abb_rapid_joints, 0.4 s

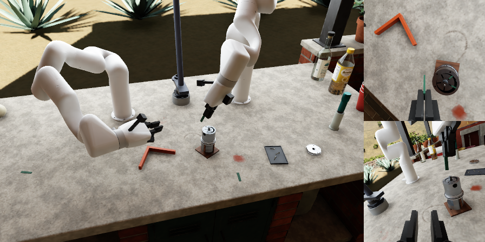R joints 102 -61 -109 123 19 75 -101, 429 -212 182, -37 92 -11, 89 32 -31, 17. L joints 62 0 -30 119 25 55 -126, 442 8 230, -7 -36 -93, -58 77 -25, 1. Camera 1367 -335 930, -77 19 -61, 24 97 0
T_ROB_R: MoveAbsJ [102.1,-60.9,-108.6,122.8,18.5,75.5,-100.9], vmax, fine, tool0;
T_ROB_R: g_MoveTo 16.7;
T_ROB_L: MoveAbsJ [62.1,0.5,-29.7,119.5,24.9,55.0,-126.3], vmax, fine, tool0;
T_ROB_L: g_MoveTo 1.3;

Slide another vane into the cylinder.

T_ROB_R: MoveAbsJ [90.0,-56.1,-109.2,121.5,12.2,81.8,-104.8], vmax, fine, tool0;
T_ROB_L: MoveAbsJ [62.6,13.3,-28.8,102.2,9.3,72.8,-118.2], vmax, fine, tool0;
T_ROB_L: g_MoveTo 0.0;
